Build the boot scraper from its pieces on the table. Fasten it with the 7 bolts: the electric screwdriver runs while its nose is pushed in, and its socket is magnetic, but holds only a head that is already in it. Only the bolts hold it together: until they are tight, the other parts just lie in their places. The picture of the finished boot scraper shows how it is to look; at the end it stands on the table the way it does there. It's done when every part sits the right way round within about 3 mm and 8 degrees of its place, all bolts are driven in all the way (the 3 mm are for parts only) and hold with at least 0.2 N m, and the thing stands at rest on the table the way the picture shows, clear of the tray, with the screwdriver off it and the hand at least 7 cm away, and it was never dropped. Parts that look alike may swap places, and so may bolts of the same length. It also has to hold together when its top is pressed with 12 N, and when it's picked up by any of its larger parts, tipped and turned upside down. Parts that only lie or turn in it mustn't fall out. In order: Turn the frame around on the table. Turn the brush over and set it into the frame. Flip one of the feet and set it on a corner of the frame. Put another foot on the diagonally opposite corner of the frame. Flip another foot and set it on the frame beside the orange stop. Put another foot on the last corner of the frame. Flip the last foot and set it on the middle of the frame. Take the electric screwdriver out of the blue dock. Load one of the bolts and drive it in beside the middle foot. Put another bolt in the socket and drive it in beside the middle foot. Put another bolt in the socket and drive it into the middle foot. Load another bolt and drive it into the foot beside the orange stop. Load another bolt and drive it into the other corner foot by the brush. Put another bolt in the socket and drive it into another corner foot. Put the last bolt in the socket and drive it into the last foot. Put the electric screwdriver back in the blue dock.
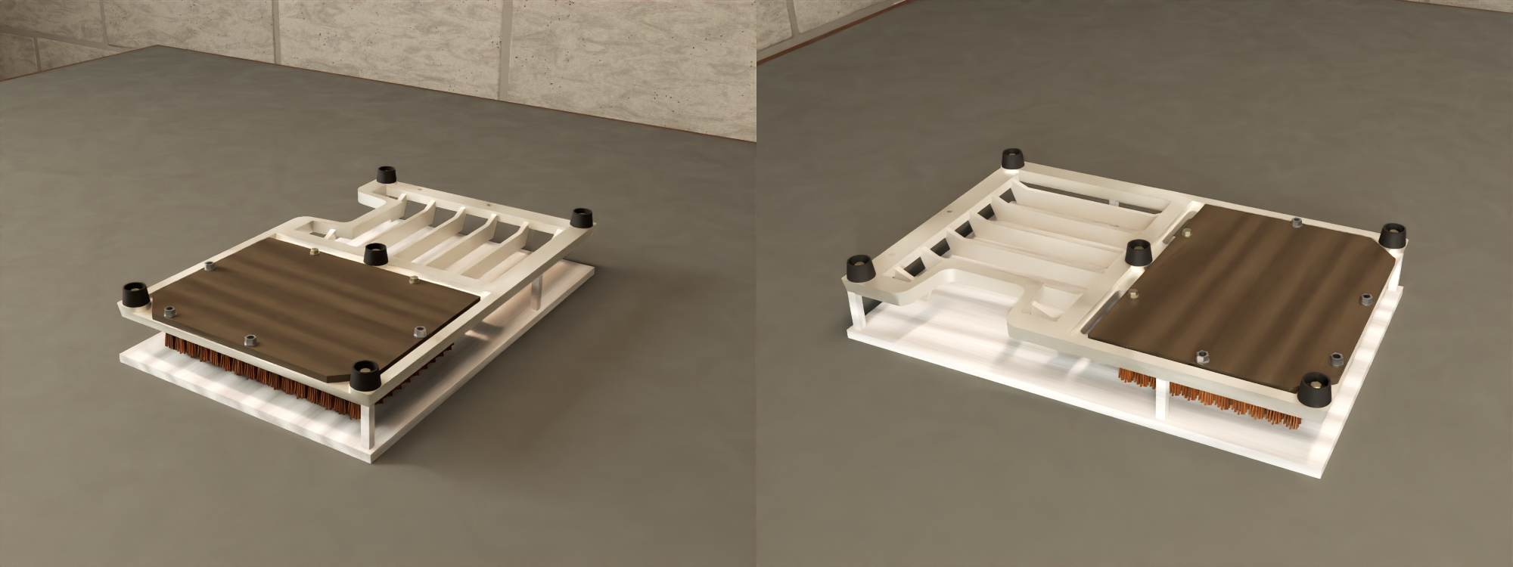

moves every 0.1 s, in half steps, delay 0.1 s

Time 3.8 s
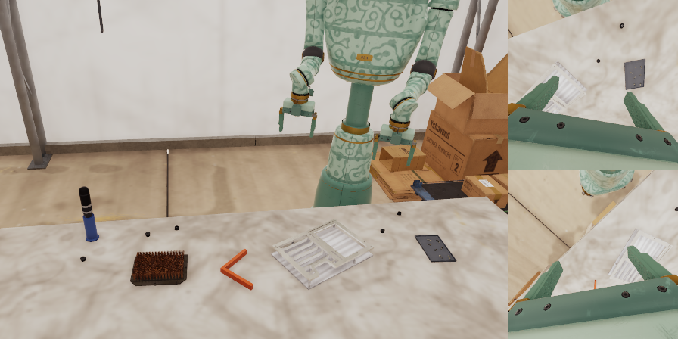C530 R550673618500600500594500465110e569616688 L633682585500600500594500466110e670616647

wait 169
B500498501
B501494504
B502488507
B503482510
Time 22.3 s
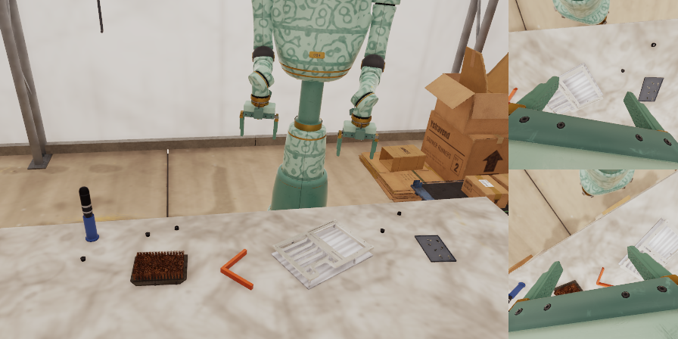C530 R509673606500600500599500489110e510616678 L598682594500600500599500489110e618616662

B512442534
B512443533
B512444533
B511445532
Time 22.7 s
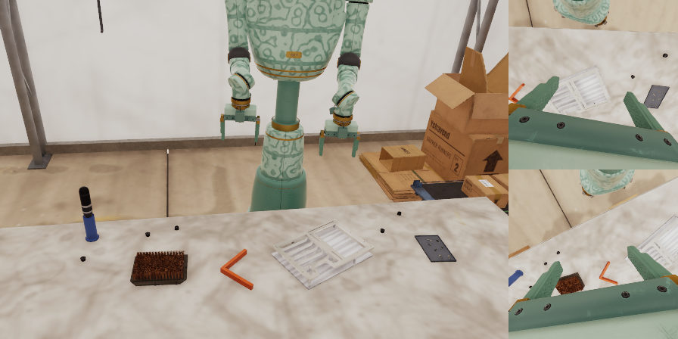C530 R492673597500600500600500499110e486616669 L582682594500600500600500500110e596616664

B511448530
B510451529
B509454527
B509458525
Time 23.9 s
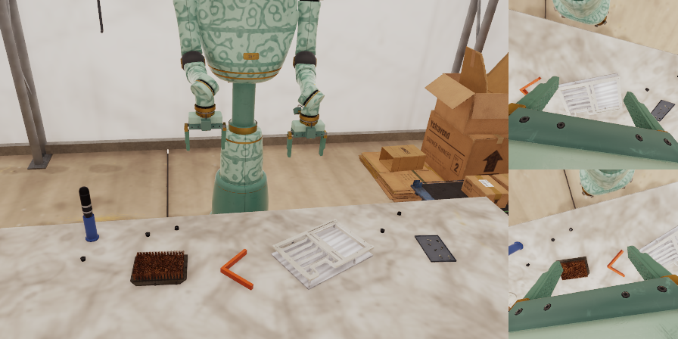C530 R466673579500600500599500516110e449616649 L555682592501600500599499517110e557616663

hold
hold
hold
hold
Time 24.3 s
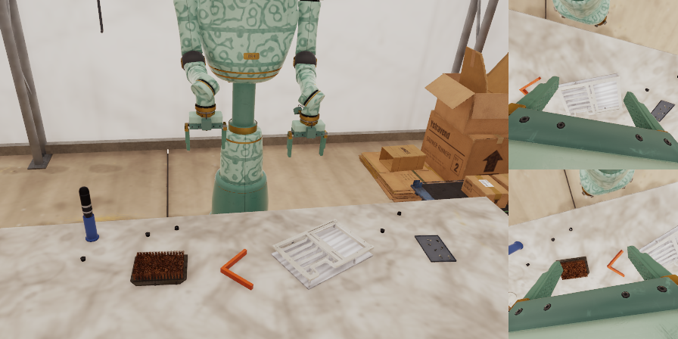C530 R467673579500600500599500516110e449616649 L556682592500600500599500517110e557616663

hold
hold
hold
hold
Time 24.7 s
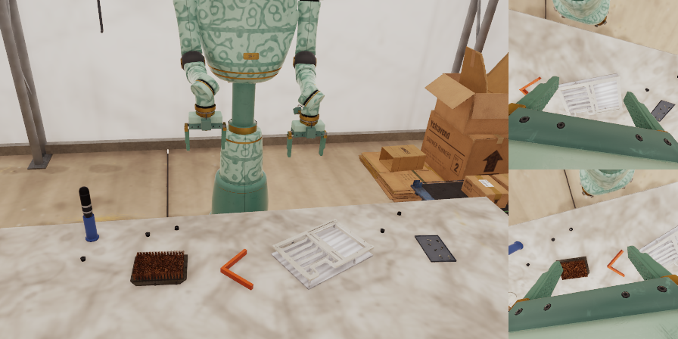C530 R467673579500600500599500516110e449616649 L556682592500600500599500517110e557616663

hold
hold
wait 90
R499498496498500502500
R498494483493500503500
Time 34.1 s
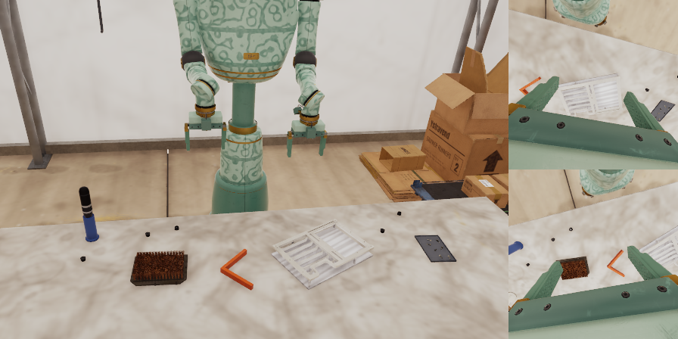C530 R467673579500600500599500516110e449616649 L556682592500600500599500517110e557616663

R495488468487502505500
R491484455480502506500
R490476443474502507500
R489466428467502509500
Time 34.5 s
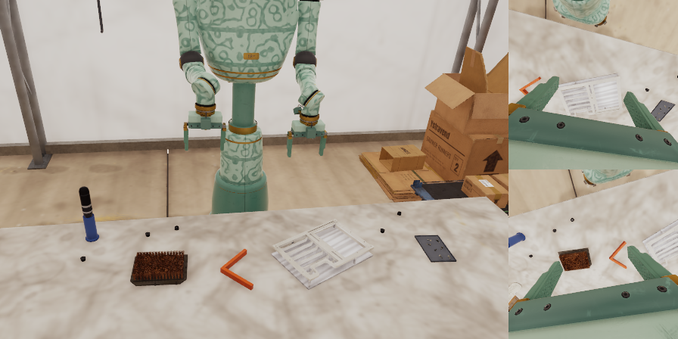C530 R465670571496599488599506515110e446616646 L556682592500600500599500517110e557616663

R490456416459500511500
R492446406453498510500
R496430399446494511500
R503416394440490511500
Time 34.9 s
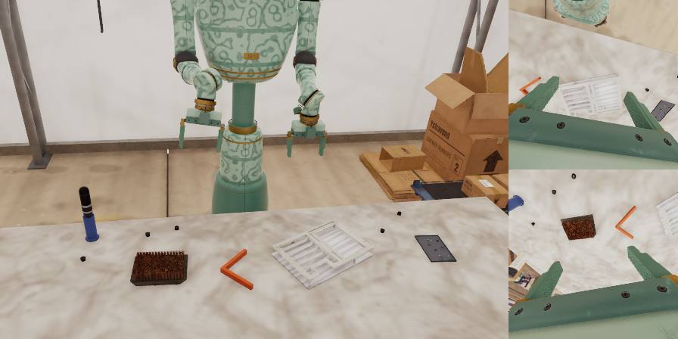C530 R463660552489590458598518511110e440615640 L556682592500600500599500517110e557616663

R513400394436484511500
R524384401432476510500
R540372412430468511500e447482464
R559366429428460511500
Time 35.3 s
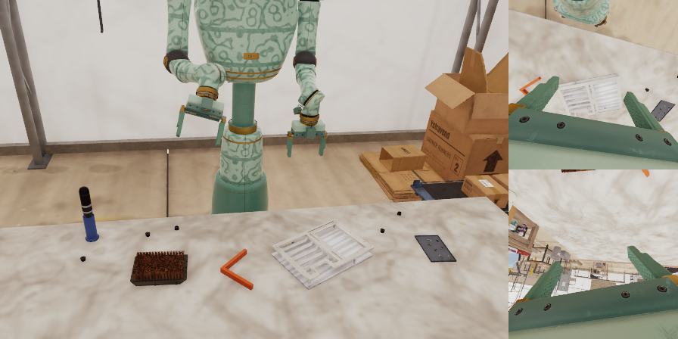C530 R467637529491559420594532513110e431612632 L556682592500600500599500517110e557616663

R576366451430450513500
R592374481433440516500e440470464
R606390513438432519500
R613418545443424524500e438462466
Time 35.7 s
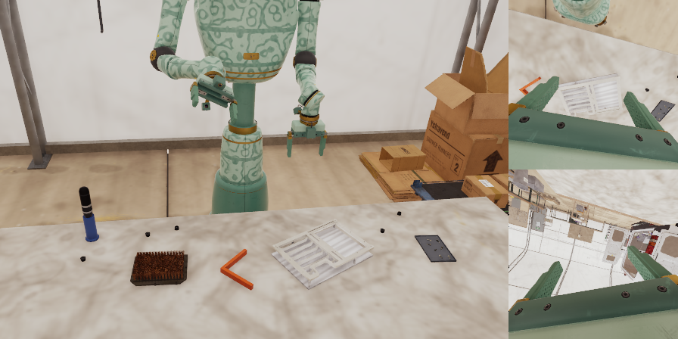C530 R485610521523514404581552527110e420606625 L556682592500600500599500517110e557616663

R610454575452418530500
R599494601463416537500e439456472
R580530620475414541500
R557556623488416545500
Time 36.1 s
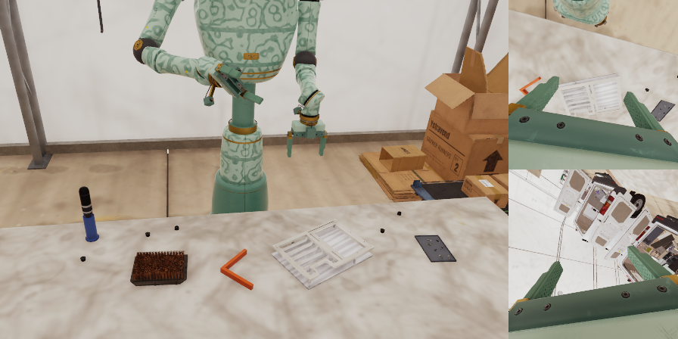C530 R507603538573499432542579544110e407597618 L556682592500600500599500517110e557616663

R534562608500422545500e466442460
R516554575515432544500e484438449
R501540541529448545500e502430437
R481526512534464549500
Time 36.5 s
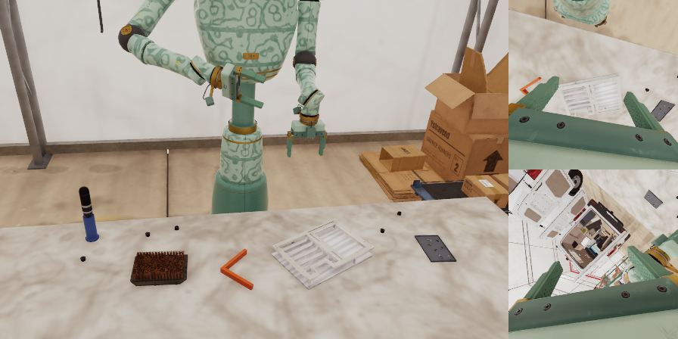C530 R513615558593528478488582557110e403583608 L556682592500600500599500517110e557616663

R459520493533476554500e509416439
R437512480532488560500
R419504470529502562500
R406492461526512561500
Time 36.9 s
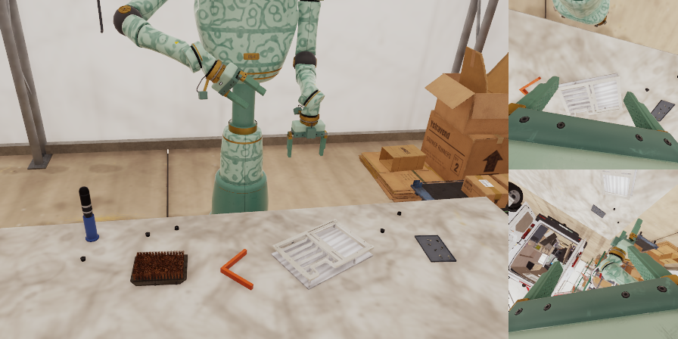C530 R503619556576566502452553570110e405565596 L556682592500600500599500517110e557616663

R399482457522520560500
R395470455518528557500
R397462455515532552500
R400454460510536547500
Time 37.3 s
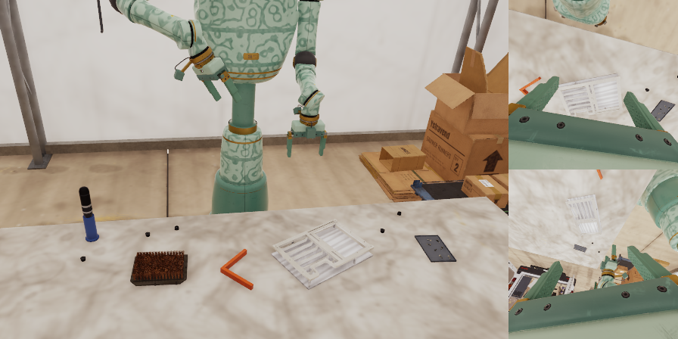C530 R481615546543590504450520584110e405548592 L556682592500600500599500517110e557616663

R407448465507536543500
R414446471506536538500
R426448475503534531500
R439452480502530527500
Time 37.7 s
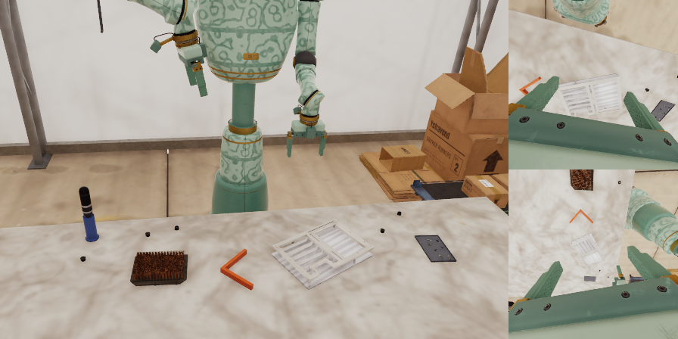C530 R461604539515599502471503596110e405536592 L556682592500600500599500517110e557616663

R452460487502526521500
R463468492500520516500
R472476496500514510500
R486486499499508506500
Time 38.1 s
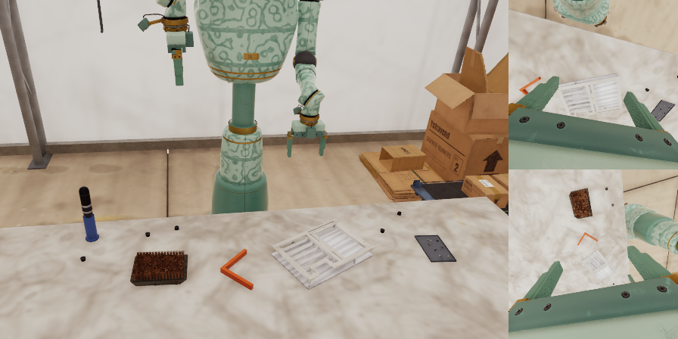C530 R451596537502600501489499599110e405530592 L556682592500600500599500517110e557616663

hold
hold
hold
hold
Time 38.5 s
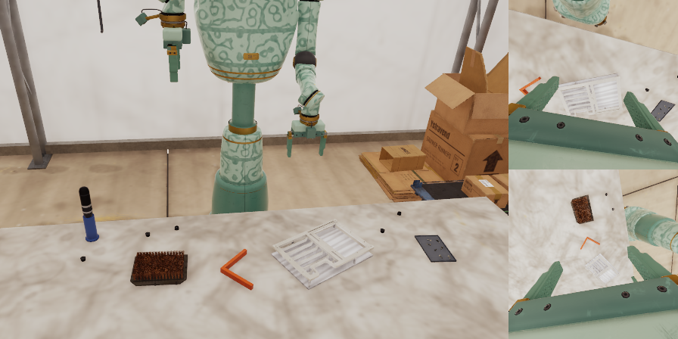C530 R450595536500600500491500600110e405530592 L556682592500600500599500517110e557616663

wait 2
L500500500
L501500494496502499500
L503498486494502499500
L503498478490504498500
L503498468487506495500
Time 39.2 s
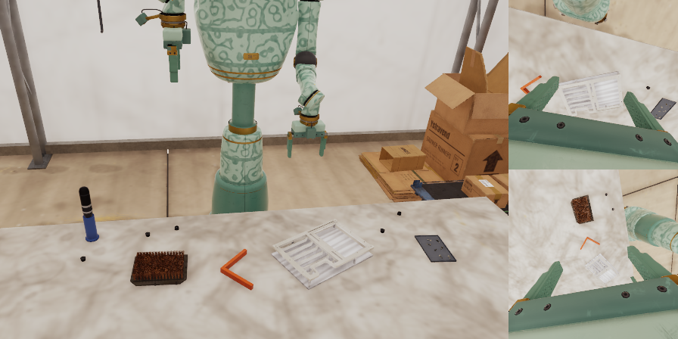C530 R450595536500600500491500600110e405530592 L556682590501600497599499516110e558616663

L505496460483508494500e504496491
L506494454479510493500
L506492444475514492500
L510488437472516490500e513496488
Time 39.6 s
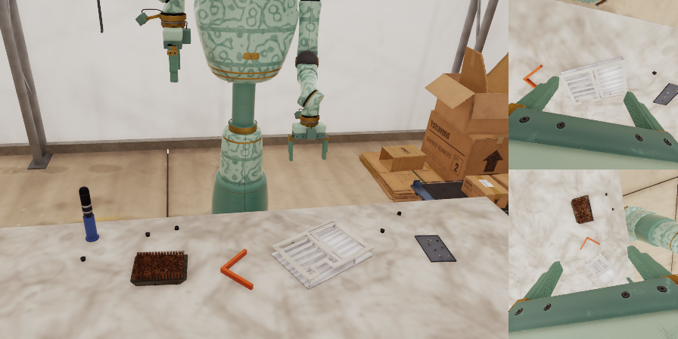C530 R450595536500600500491500600110e405530592 L557681580505598483600496509110e560615660

L509484430468518489500
L507476424464522488500e513496488
L505470419461526483500
L502462416459530481500e518494485
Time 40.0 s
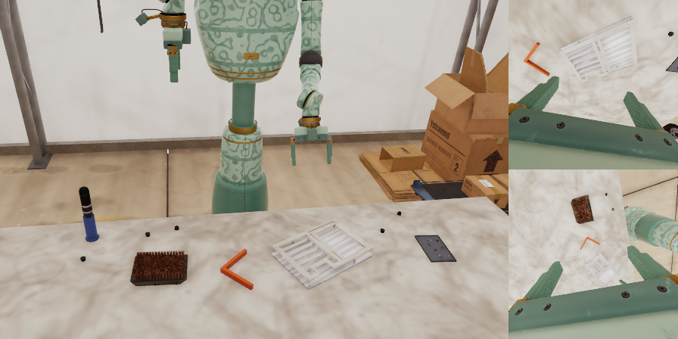C530 R450595536500600500491500600110e405530592 L559677564509591459599488496110e563614657

L500454414455534480500
L494446415452538477500e522492484
L487438417450542475500
L478432423451546473500e522490482
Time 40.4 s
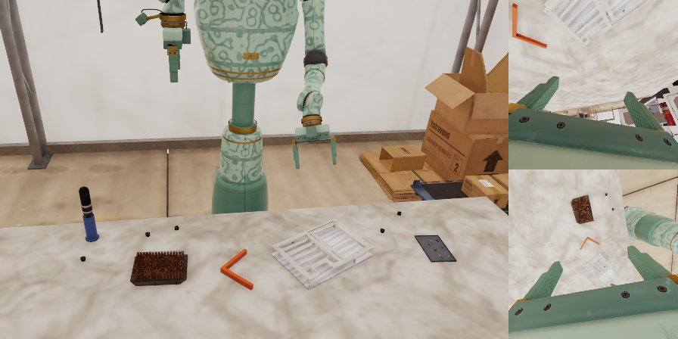C530 R450595536500600500491500600110e405530592 L558667546508571430592467477110e568611653

L468428432449548470500
L459424444448550468500
L452424459448554468500
L451426473449554470500
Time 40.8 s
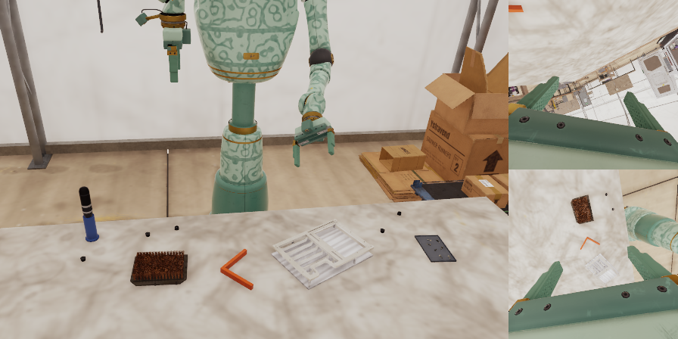C530 R450595536500600500491500600110e405530592 L551652531491540409569437465110e573609648

L452428487451554473500
L453426498450556475500
L454418506448556474500
L450406514445560472500
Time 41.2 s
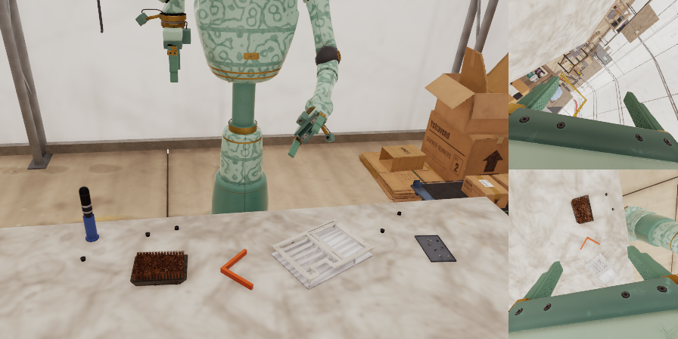C530 R450595536500600500491500600110e405530592 L541636529458511410540413471110e578605644

L438388521437566460500
L417370533420576437500
L401372548403582417500
L409402562395582407500
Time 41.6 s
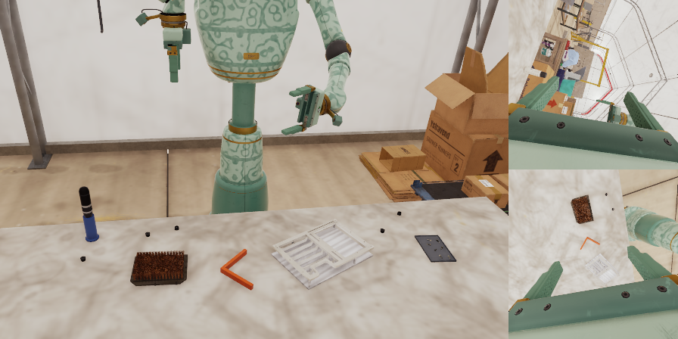C530 R450595536500600500491500600110e405530592 L525611534418496442496401513110e586593632

L432440567395580407500
L464470564400576413500
L495492558407576418500e525398452
Re500508500 L528504549419576423500
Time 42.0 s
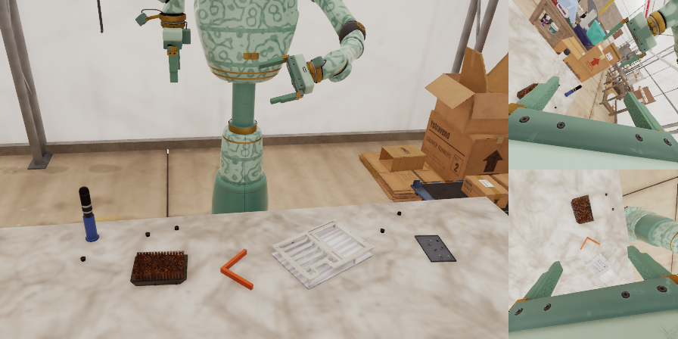C530 R450595536500600500491500600110e405530592 L512600547406532487473456585110e592572620

L555510539430574427500e521402470
L576512529439570431500
L590504518449566435500
L597500513460560440500
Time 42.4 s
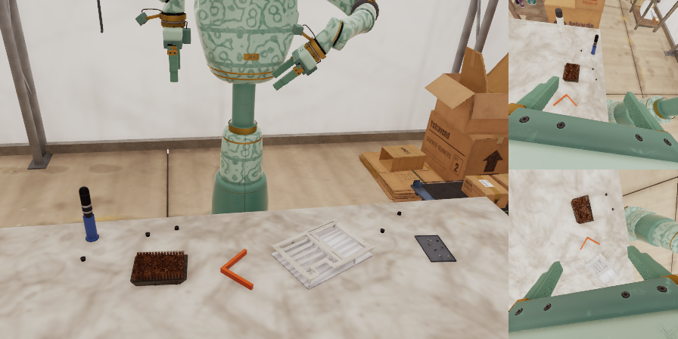C530 R450595536500600500491500600110e405530592 L525602554433575503515510598110e597553616

L601492508469554444500
L599486505477548448500
L593482504482544453500
L585480502486536460500
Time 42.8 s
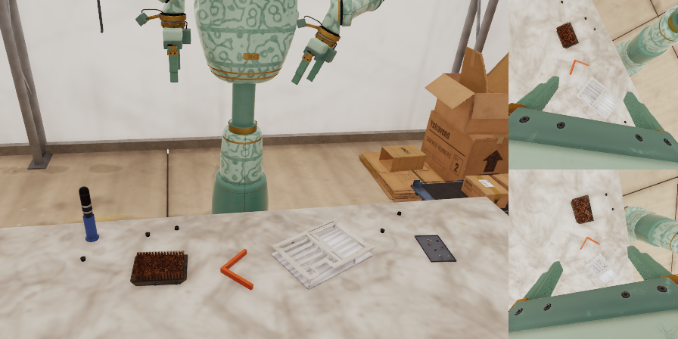C530 R450595536500600500491500600110e405530592 L546600556469595503557516581110e601539616

L577478503491530465500
L565478502494524470500
L551480503497518477500
L536486502498514483500
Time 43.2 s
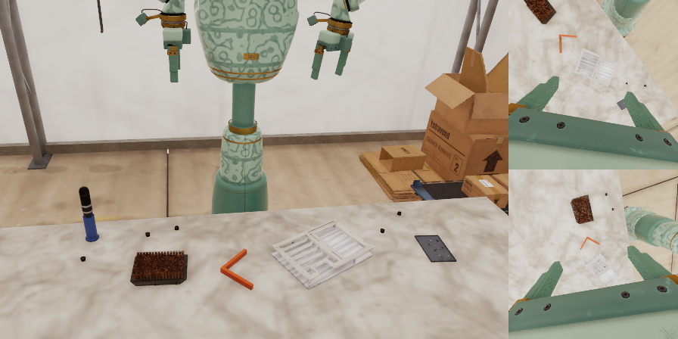C530 R450595536500600500491500600110e405530592 L562596556493600501574505567110e602531618

L522490501498508489500
L510496502
L503498503500502498500
hold
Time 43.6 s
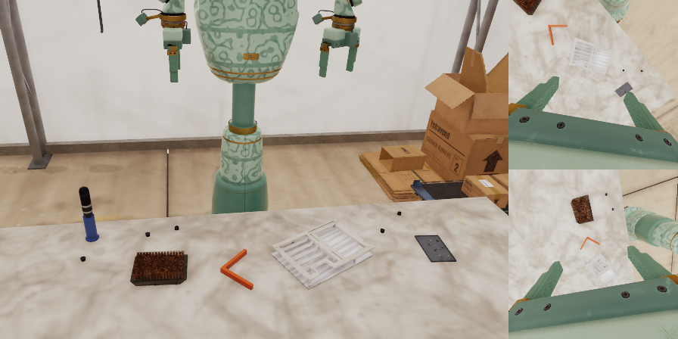C530 R450595536500600500491500600110e405530592 L566595556499600500578500563110e602529618

hold
hold
hold
L500498500
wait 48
R500502500 L500502502
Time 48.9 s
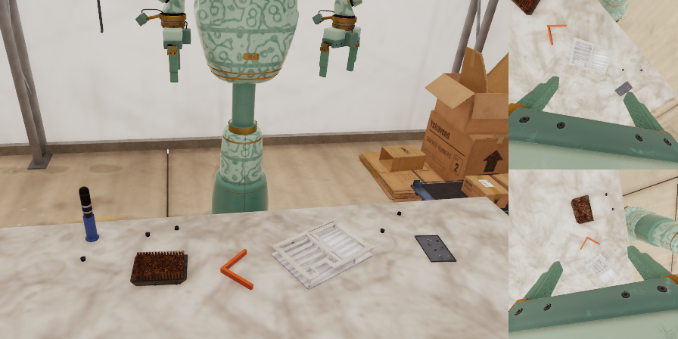C530 R450595536500600500491500600110e405530592 L566594556500600500578500562110e602529618

R500508500e500514500 L500508502
R500514502 L500514502
R500520502e498528500 L500520502
R500524500 L500526500
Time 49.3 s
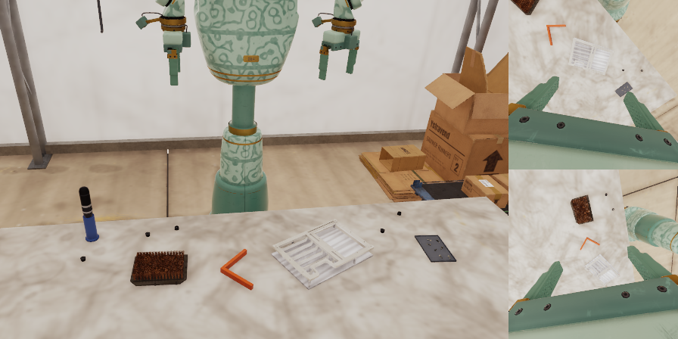C530 R450598536500600500491500600110e405534592 L566597556500600500578500562110e602532618

R500534502e500540500 L500536502
R500538500e500546500 L500538500
R500548502e500552500 L500546502
R500548500e500554500 L500546500
